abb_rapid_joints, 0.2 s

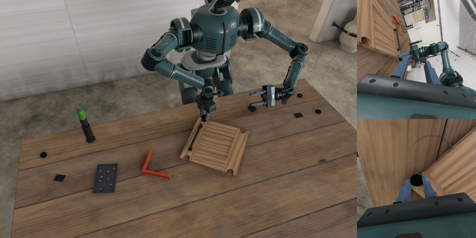R joints 103 42 -125 117 -94 62 -37, 384 -178 795, 0 0 -100, 94 34 0, 30. L joints 56 50 -79 94 -10 47 -49, 449 53 911, -1 -100 1, -50 1 87, 42. Torso joints 328. Base. Camera 1299 -617 1847, -65 21 -73, 30 95 0
T_ROB_R: MoveAbsJ [102.9,41.9,-125.4,117.0,-93.6,61.9,-37.0], vmax, fine, tool0;
T_ROB_R: g_MoveTo 30.1;
T_ROB_L: MoveAbsJ [56.4,49.6,-79.1,94.0,-9.5,46.6,-48.7], vmax, fine, tool0;
T_ROB_L: g_MoveTo 42.2;
Set_torso [327.9];
Set_base [0.0,0.0,0.0];

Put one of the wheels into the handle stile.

T_ROB_R: MoveAbsJ [102.0,41.7,-125.5,116.4,-94.2,61.3,-37.0], vmax, fine, tool0;
T_ROB_R: g_MoveTo 26.3;
Set_base [-0.2,-0.2,0.0];
